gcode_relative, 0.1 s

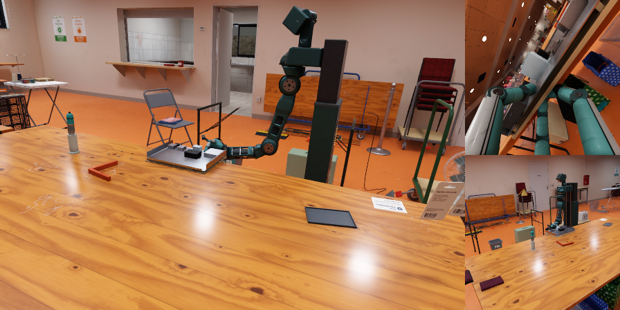R 400 289 6, -1 100 -4, 0 -4 -100, 10, tips 0 -20 150, 9 5 147, -9 5 147. Base. Camera -240 1488 494, 36 -87 -34, -92 -40 5

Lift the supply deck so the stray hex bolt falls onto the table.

G91 G1 X0.0 Y0.1 Z2.1 A-0.5 B-0.2 C0.0 S0.0
